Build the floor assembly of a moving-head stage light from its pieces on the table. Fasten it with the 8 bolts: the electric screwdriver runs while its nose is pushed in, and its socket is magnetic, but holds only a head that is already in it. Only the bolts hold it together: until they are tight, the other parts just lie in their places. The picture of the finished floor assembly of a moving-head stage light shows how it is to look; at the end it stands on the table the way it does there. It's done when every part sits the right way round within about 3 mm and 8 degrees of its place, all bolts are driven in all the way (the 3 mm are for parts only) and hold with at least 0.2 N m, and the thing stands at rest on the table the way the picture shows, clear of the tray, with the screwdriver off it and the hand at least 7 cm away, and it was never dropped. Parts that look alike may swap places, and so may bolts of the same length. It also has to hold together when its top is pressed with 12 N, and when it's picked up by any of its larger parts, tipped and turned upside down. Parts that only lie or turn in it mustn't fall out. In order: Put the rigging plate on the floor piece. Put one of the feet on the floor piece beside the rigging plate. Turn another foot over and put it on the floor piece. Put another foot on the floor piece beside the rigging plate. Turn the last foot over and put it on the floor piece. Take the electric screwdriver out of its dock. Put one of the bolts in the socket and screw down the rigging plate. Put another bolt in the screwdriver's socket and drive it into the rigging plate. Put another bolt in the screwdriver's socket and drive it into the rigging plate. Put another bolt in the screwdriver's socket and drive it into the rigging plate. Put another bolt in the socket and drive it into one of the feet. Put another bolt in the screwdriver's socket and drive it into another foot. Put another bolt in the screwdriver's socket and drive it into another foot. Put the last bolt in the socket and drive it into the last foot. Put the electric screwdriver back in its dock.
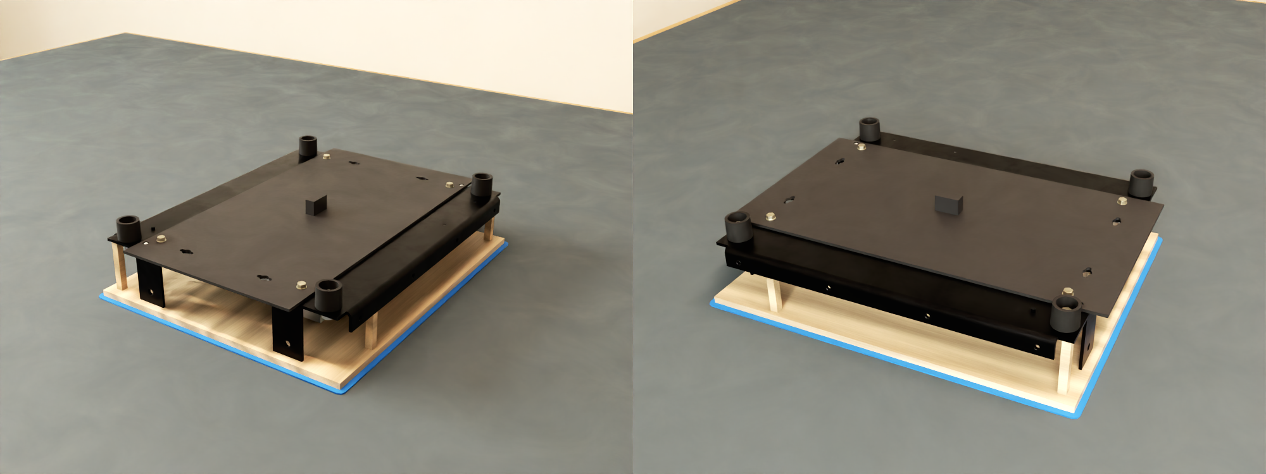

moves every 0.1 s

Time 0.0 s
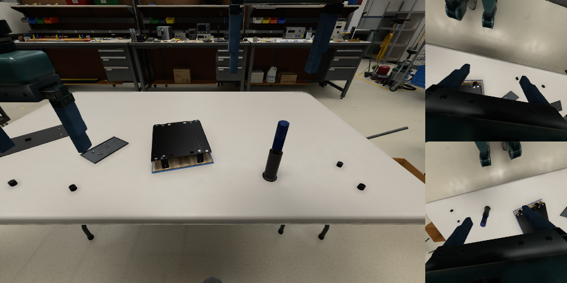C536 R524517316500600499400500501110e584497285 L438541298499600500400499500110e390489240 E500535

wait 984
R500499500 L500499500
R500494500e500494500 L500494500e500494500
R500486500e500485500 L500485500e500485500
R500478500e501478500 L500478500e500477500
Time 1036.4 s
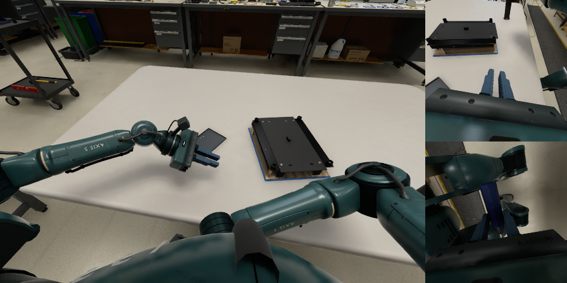C545 R494630258490595469519532593031e572569291 L501600332586550495483518403012e389565295 E510545

L489507508509502515500
L489507507508502515500
L488506507508503515500
R501496501 L486505508508503515500
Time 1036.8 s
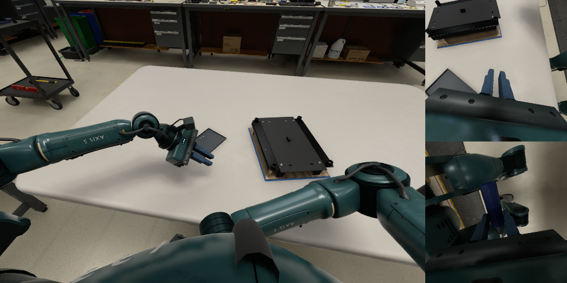C545 R494630258490595469519532593031e572569291 L496603335573569500475526407012e390560299 E510545

R502489504501499499500 L485504508507503515500
R503480508503498499500 L485503507507504515500
R502470512505497499500 L485502507507504515500
R503464515506497499500 L483500508506504516500
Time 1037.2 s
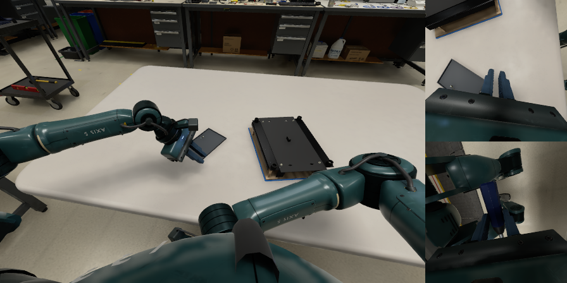C545 R495621261492596473517528595031e572563294 L489604339555583505464529412012e391555302 E510545

R504462518507496499500 L481499508506504516500
R505464522506496499500 L481498508505505516500
R505469527506496499500 L480496508505505516500e505486508
R506475533506497499500 L479494509505505516500
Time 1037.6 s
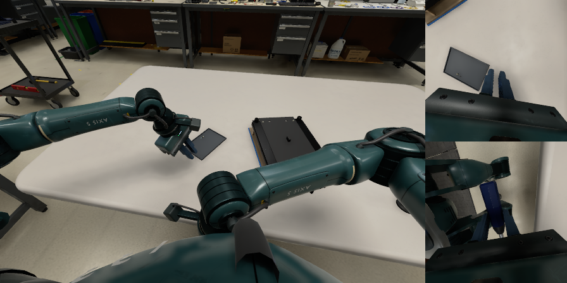C545 R497606271495598483511518598031e573551297 L480603343534594510451526417012e393550305 E510545

R507482539507497498500 L478492508504505516500
R508487542507496498500 L477491508503505516500
R509488542506496499500 L477489507503505516500
R510488541506496499500 L477489507503505516500
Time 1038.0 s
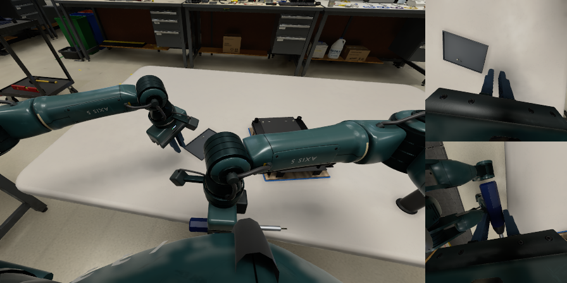C545 R501599289497600492506508599031e577544297 L470599346511598514439518423012e395545307 E510545

R510488541507496498500 L475488508503505516500
R508491536506493498500 L475490508502505515500
R504496522503485499500 L477493507501504514500
R502499510501477500500 L482496505501503512500
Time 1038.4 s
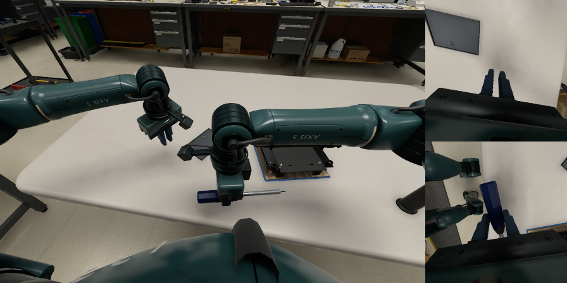C545 R504596303500600499496501600031e579539297 L460595349492598517431507428012e396541309 E510545

R501500506501474500500 L488499503500503508500
R501500505501474500500 L494501501500502505500
R501500505500473500500 L498502500
R501500505500473500500
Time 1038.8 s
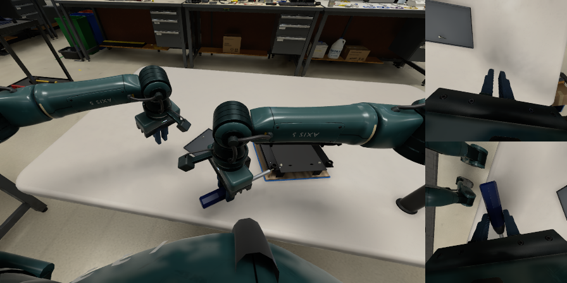C545 R504596306500600500453500588031e579539297 L456595351482597518428500430012e397540310 E510545

R500499504500474500500
R500499504500474500500
R501499505500473500500
R502500505500473500500
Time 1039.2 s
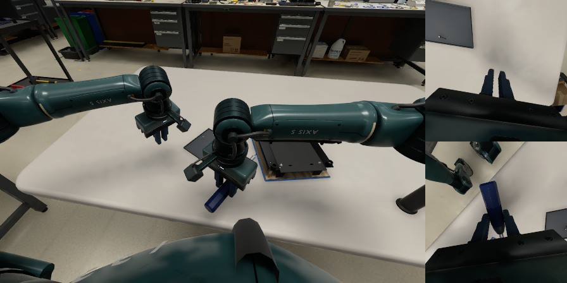C545 R505596308500600500422500562031e579538297 L456595351482597518428500430012e397540310 E510545

R502501504500473500500
R502501504500473500500
R501501505500474500500
R501501505500474500500
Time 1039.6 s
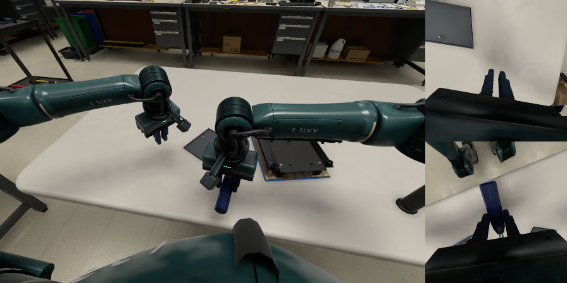C545 R505597309500600499405500530031e580538297 L456595351482597518428500430012e397540310 E510545

R501502504500473500500
R501503503500474500500
R501503503500474500500
R501505503501473500500
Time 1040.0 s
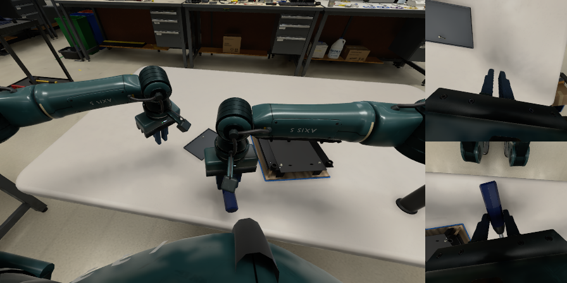C545 R506598311500600499401500485031e580538297 L456595351482597518429500430012e397540310 E510545

R501511504501473500500
R501517505500474499500
R501521503500474500500
R501522501500476500500
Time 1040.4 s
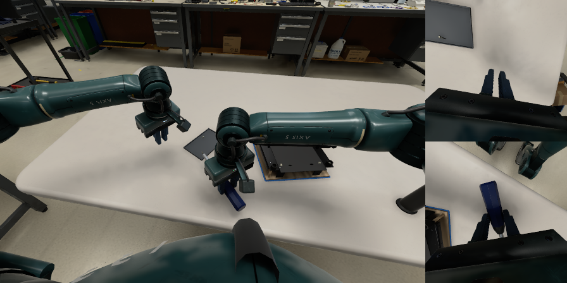C545 R507606312501600499416500446031e580542297 L456595351482597518429500430012e397540309 E510545

R501518499500482500500
R500514499500489500500
R500512499501495500500
R500509499
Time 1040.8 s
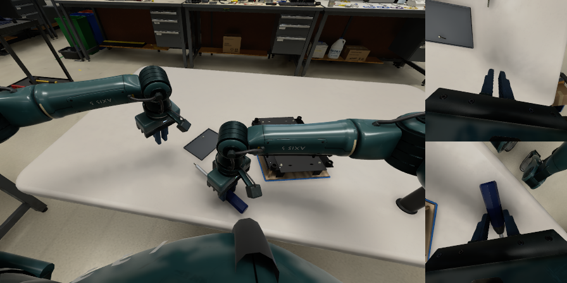C545 R507613312501600500428500431031e579545296 L456595351482597518429500430012e397540310 E510545

hold
R500500500
hold
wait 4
R499501500
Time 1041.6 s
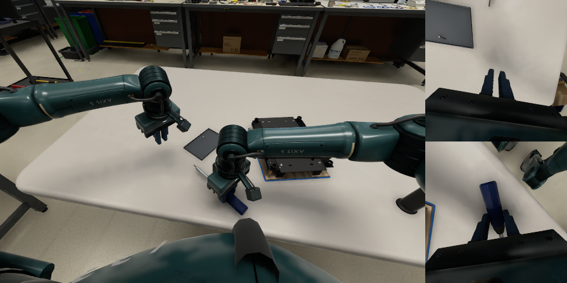C545 R507614312501600500428501431031e579545296 L456595351482597518429500430012e397540309 E510545

R499503500
R499503500500499500500
R498503500
R498504500
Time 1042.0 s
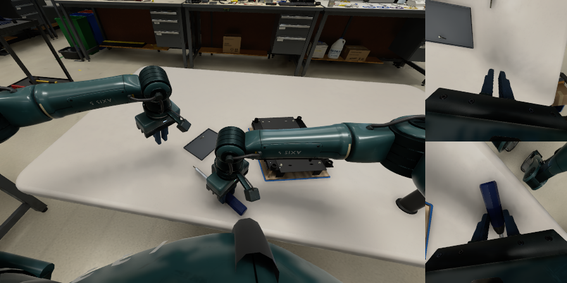C545 R507616312502600499428501430031e578546297 L456595351482597518429500430012e397540310 E510545

R500499500
R500498500
hold
hold
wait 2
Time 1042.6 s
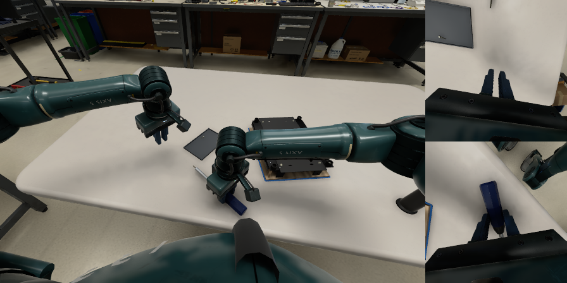C545 R507616312501600500428501431031e578546296 L456595351482597518429500430012e397540310 E510545

hold
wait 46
R500501500
R500502500
R500499500
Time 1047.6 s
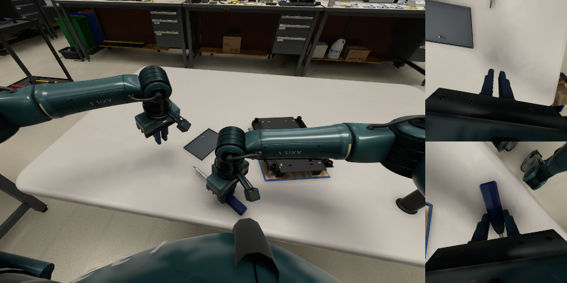C545 R507616312501600500428501431031e578546297 L456595351482597518429500430012e397540310 E510545

hold
hold
hold
hold
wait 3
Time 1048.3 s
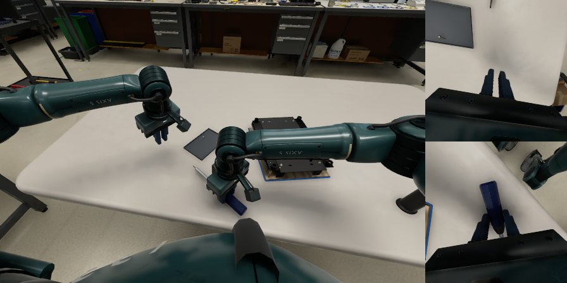C545 R507616312501600500428501430031e578546296 L456595351482597518429500430012e397540310 E510545

R500500500500500500515
R500500500500500500513
hold
hold
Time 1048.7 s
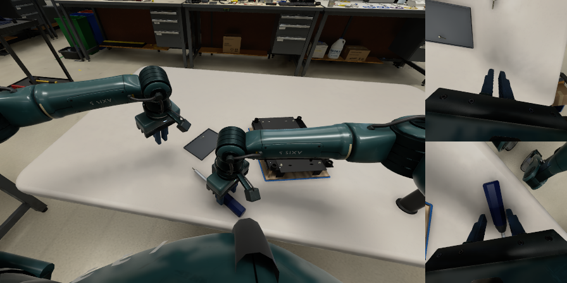C545 R507616312501600500428501430044e578546296 L456595351482597518429500430012e397540310 E510545

hold
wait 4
R500501500
R500503500
R500504500
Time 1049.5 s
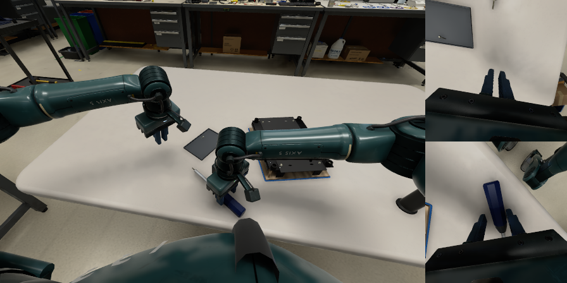C545 R507616312501600500428501431044e578546296 L456595351482597518429500430012e397540310 E510545

R500504500
R500503501
hold
hold
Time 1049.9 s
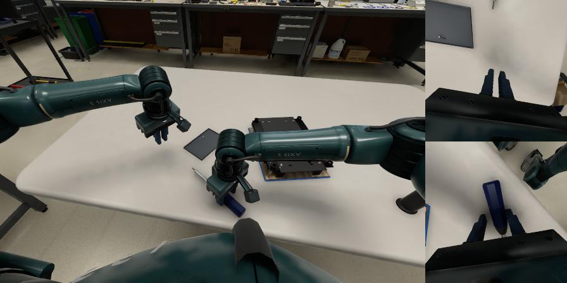C545 R507617312501600500428501430044e578547296 L456595351482597518429500430012e397540310 E510545

R500500500500500500460
R500500500500500500460
R500500500500500500462
hold
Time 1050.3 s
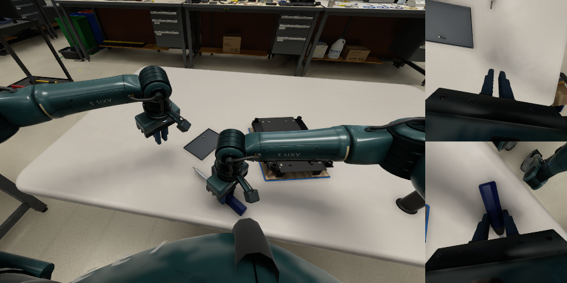C545 R506617312501600500428500430029e578547296 L456595351482597518429500430012e397540310 E510545

hold
hold
hold
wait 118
L504502499
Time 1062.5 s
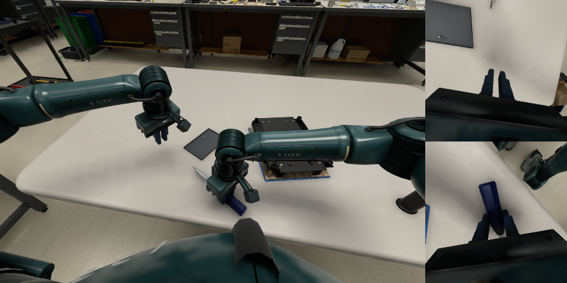C545 R507617312501600500428501430029e578547296 L456595351482597518429500430012e397540310 E510545

L511505497501500501500
L521509494503500503500
L533514491504500504500
L537516489505500505500
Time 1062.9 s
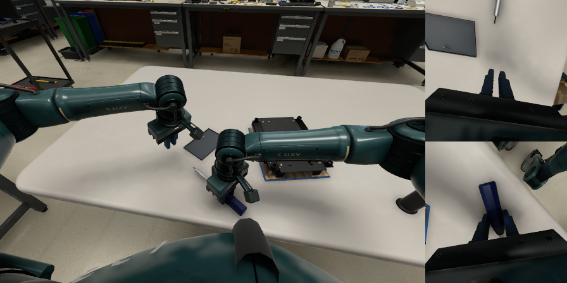C545 R507617312501600500428501430029e578547296 L465599348479595521429500430012e405543314 E510545

L533516489505500505500
L525515489503500503500
L517513489
L512511490
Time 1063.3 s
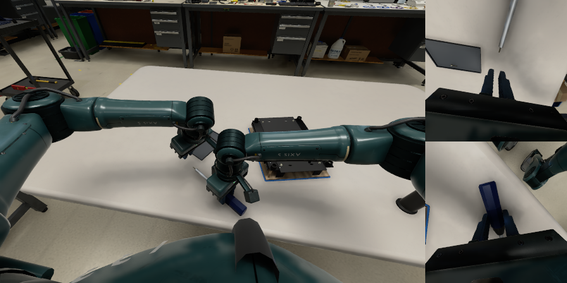C545 R506617312501600500428501430029e578547296 L476605343474593526429500429012e416547318 E510545

L511512489500501500500
L509510491
L505506494
L503503495
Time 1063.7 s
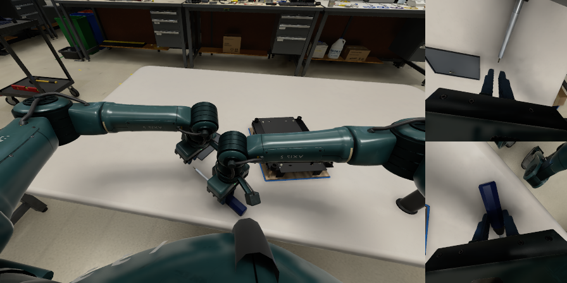C545 R507617312500600502428502431029e579547296 L479609341476594523431500428012e418549318 E510545

hold
hold
hold
hold
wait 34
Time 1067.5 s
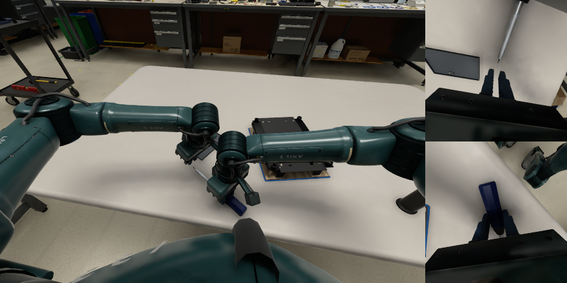C545 R507617312500600502428502431029e579547296 L479609341475594523431499428012e419549318 E510545

hold
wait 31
L499501499501505500500
L497501502498507496500
L497501502492507490500
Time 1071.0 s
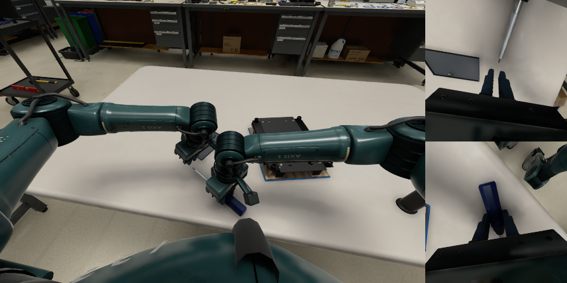C545 R506617312502600502429503430029e578547297 L478609341478595521430499429012e417549318 E510545

L500502498486505484500
L503502498485502483500
L503502497486501484500
L502501498491501489500
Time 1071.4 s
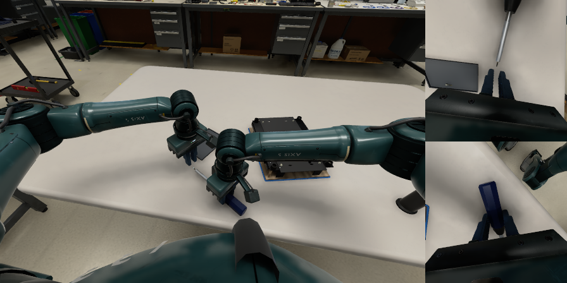C545 R506617312500600500428500430029e578547296 L479610340502600499427501432012e408551314 E510545

hold
L501500500499500499500
hold
hold
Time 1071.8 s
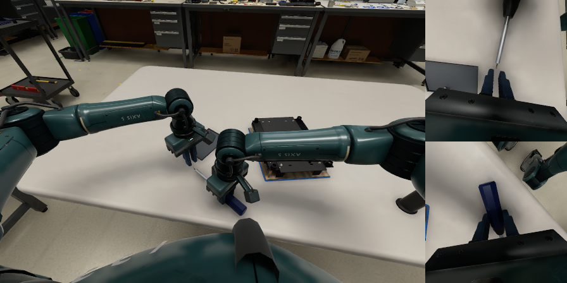C545 R506617312501600500428500430029e578547296 L480610340506600496427501432012e407552313 E510545

hold
hold
hold
hold
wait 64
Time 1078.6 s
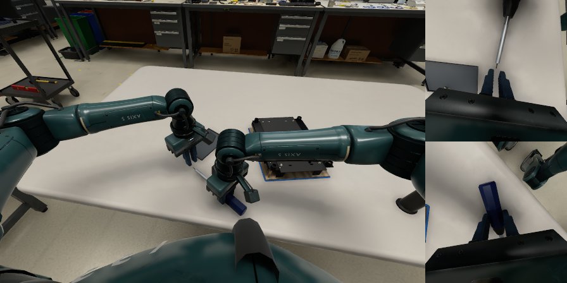C545 R506617312501600500428500430029e578547296 L480610340506600496427501432012e407552313 E510545

hold
hold
hold
hold
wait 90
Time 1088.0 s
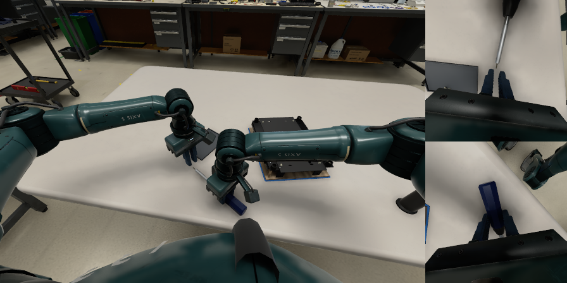C545 R506617312501600500428500430029e578547296 L480610340506600496427501432012e407552313 E510545

L500503500
L501508500500499501500
L502512499499498501500
L502513499499498501500
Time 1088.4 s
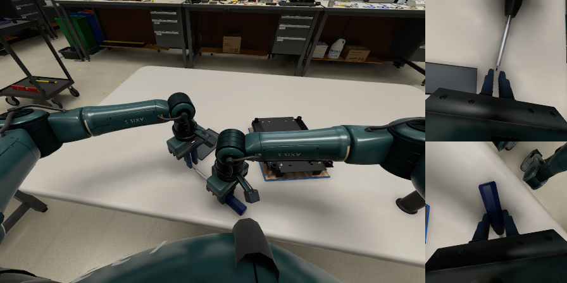C545 R506617312501600500428500430029e578547296 L480613340505600495428500431012e408553313 E510545

L501511499
L500509500
L500508500
L501508500
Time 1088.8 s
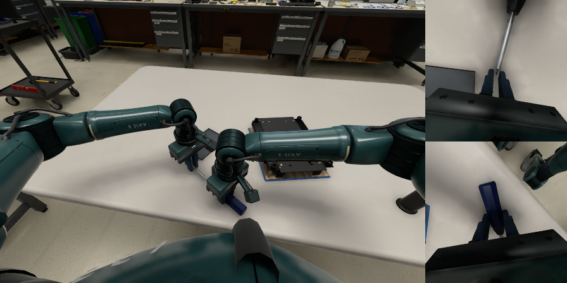C545 R507617312501600500428500430029e578547296 L480618340504600495428500430012e409555313 E510545

L501505500
hold
hold
hold
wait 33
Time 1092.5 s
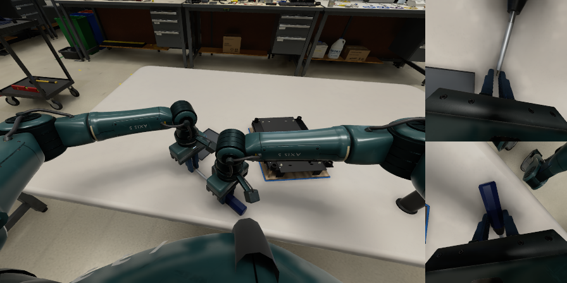C545 R506617312501600500428500430029e578547296 L481619340504600495428500430012e409555313 E510545

hold
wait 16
L500500499
L500500498
L500501498
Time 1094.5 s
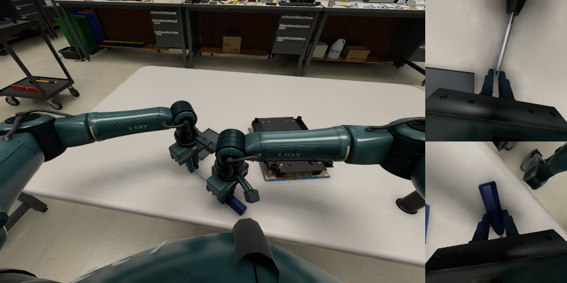C545 R506617312501600500428500430029e578547296 L481619339504600495428500430012e409555313 E510545

hold
L500500499
L500500500500500500488
L500500500
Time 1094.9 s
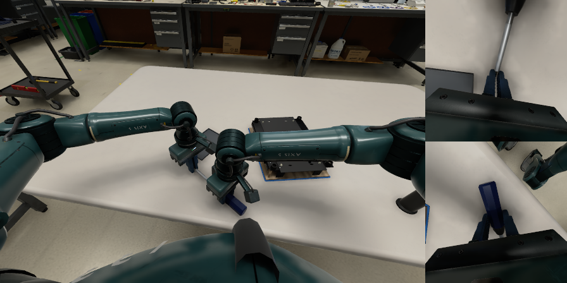C545 R506617312501600500428500430029e578547296 L481619339504600495428500430003e409556313 E510545

hold
hold
L500500499499497500500
L498499499499490500500
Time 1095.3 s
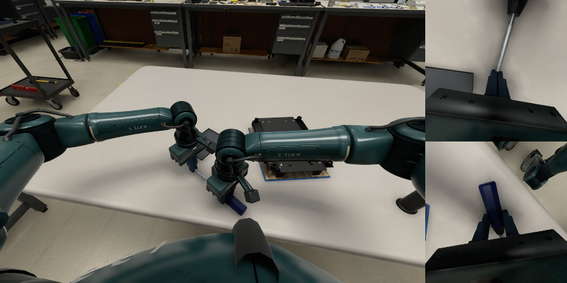C545 R506617312501600500429500430029e578547296 L481619339504600495430500429001e409556313 E510545

L498499500500489500500
L499499501500502500500
L500500503500514500500
L501500504500519500500
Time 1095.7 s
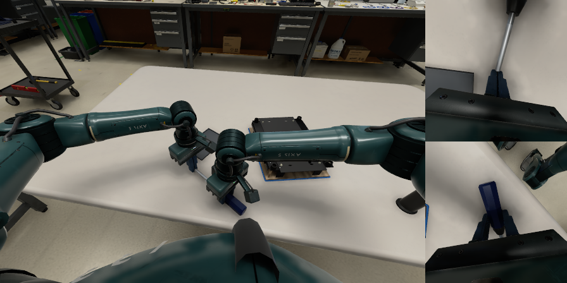C545 R506617312500600500428500430029e578547296 L480619339504600494426499433001e409556313 E510545

L500499503500513500500
L499499500500498500500
L498500499500486500500
L497501500500482500500
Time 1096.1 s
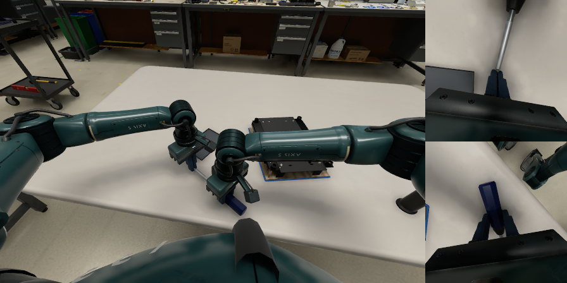C545 R506617312500600500428500430029e578547296 L480619340505600495431499428001e409555313 E510545

L498500501500487500500
L499500501500502500500
L500500502500514500500
L501500503500518500500
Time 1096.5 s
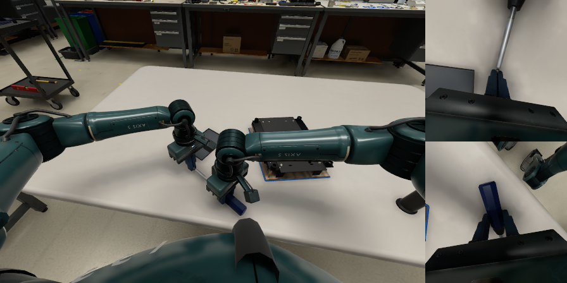C545 R506617312500600500428500430029e578547296 L479619340504600494426500433001e408555313 E510545

L501500502500513500500
L500500501500498500500
L498500500500486500500
L498500499500482500500
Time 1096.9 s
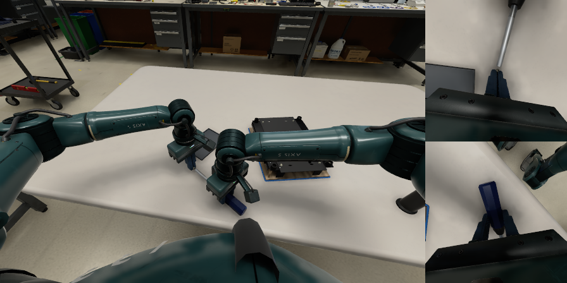C545 R506617312500600500428500430029e578547296 L479619341505600495431499428002e408555313 E510545

L499500500500487500500
L499500501500502501500
L500500502500514500500
L501499503500518500500
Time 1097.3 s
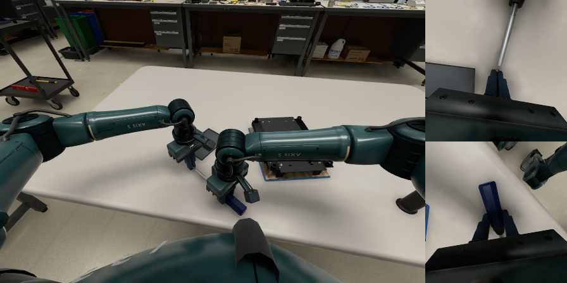C545 R506617312500600500428500430029e578547296 L479619341504600494426499433002e408555313 E510545

L500499502500513500500
L498500500500499500500
L497500500500489500500
L497500501500491500500
